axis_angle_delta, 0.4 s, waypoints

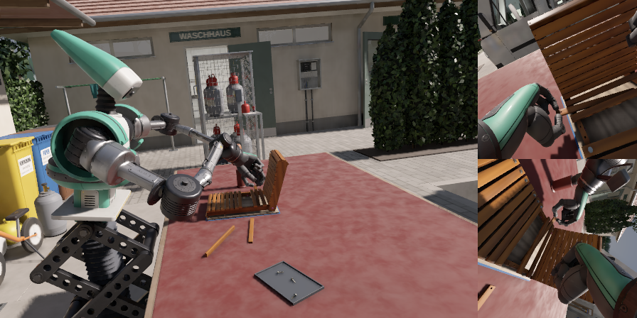R 563 3 114, 55 -29 -78, 34 93 -11, 0, tips 21 44 80, 18 46 124, 6 43 74, -10 40 66, -22 38 60. L 579 186 37, 4 -30 -95, -100 6 -6, 3, tips 18 -34 106, 19 -57 108, 7 -45 63, -10 -43 56, -22 -42 51. Base. Camera 359 -1144 481, 12 97 -22, 99 -14 -9

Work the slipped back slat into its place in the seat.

right position: 0.0 0.0 -0.1; rotation: -0.59 -0.32 0.74 0.2; thumb: -0.1 0.0 0.1; index: -0.1 0.1 0.0; middle: 0.0 0.0 0.0; ring: 0.0 0.0 0.0; little: 0.0 0.0 0.0
left position: 0.1 0.1 -0.1; gripper: 0.0; thumb: 0.0 -0.4 -0.2; index: 0.1 0.5 -0.2; middle: 0.0 0.1 0.1; ring: 0.0 0.0 0.0; little: 0.1 0.1 0.0
base: 0.0 0.0 0.0
